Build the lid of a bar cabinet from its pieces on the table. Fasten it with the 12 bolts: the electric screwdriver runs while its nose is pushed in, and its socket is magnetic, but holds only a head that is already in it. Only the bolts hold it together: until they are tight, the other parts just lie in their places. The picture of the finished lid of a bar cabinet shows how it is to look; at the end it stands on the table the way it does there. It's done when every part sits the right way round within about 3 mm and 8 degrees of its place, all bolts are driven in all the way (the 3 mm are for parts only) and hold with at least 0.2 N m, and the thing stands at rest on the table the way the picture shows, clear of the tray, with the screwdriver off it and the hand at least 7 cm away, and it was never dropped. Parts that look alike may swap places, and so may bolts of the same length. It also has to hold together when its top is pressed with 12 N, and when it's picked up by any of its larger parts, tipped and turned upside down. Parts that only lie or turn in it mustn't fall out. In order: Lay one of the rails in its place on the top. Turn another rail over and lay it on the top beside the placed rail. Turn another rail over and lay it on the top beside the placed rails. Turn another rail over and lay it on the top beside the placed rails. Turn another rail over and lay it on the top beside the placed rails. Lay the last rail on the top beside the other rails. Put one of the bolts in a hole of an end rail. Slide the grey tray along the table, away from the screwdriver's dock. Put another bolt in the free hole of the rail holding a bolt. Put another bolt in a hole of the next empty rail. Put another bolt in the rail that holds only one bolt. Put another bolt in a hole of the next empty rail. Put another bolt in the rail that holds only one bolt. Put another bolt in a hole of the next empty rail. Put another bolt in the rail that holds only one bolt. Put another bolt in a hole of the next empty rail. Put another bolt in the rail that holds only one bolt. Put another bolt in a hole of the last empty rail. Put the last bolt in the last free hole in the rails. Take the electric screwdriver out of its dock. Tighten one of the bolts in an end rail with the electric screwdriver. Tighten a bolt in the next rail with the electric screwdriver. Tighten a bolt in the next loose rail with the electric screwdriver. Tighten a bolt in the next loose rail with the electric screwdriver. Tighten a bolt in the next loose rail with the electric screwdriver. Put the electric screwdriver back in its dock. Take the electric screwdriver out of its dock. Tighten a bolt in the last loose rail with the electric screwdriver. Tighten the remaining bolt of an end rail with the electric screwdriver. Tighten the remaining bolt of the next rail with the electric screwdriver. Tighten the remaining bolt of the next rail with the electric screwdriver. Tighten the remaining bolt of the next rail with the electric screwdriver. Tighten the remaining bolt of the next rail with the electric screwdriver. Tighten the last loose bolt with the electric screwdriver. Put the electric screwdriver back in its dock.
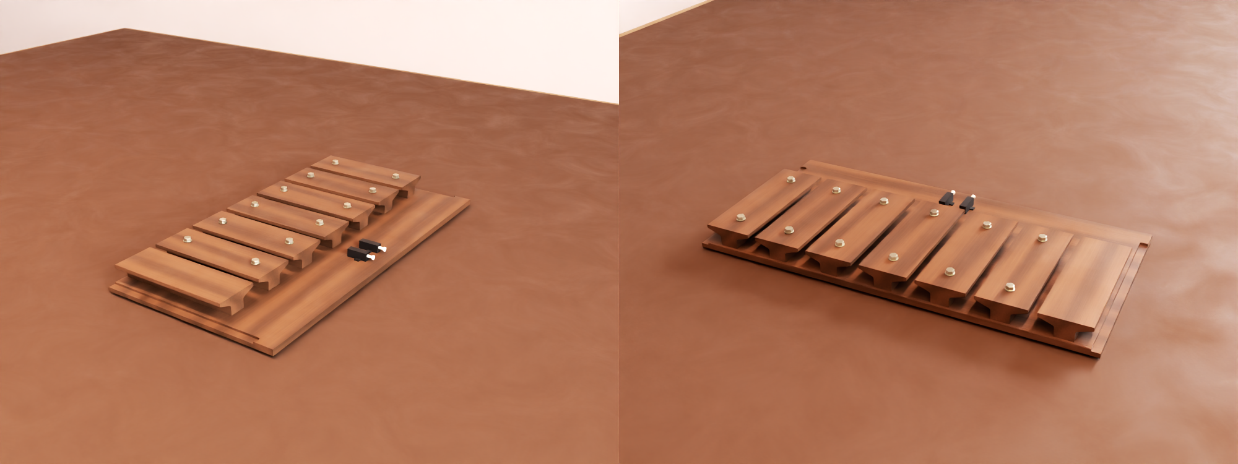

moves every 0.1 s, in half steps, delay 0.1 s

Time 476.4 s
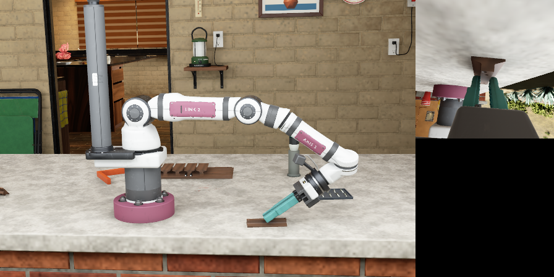C510 R534615590418557500497496400012

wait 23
R500492500
R500478500
R499468506498500498500
R501464514495500497500
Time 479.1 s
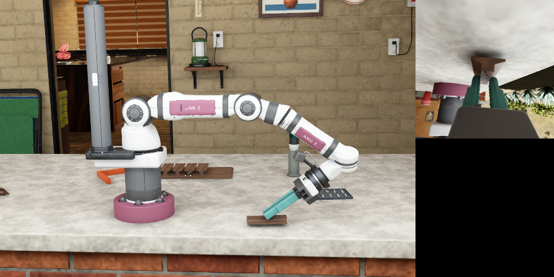C510 R534611590418558500497495400012

R501464526491502494500
R498468541486504489500
R498476551481506485500
R499482555480508482500
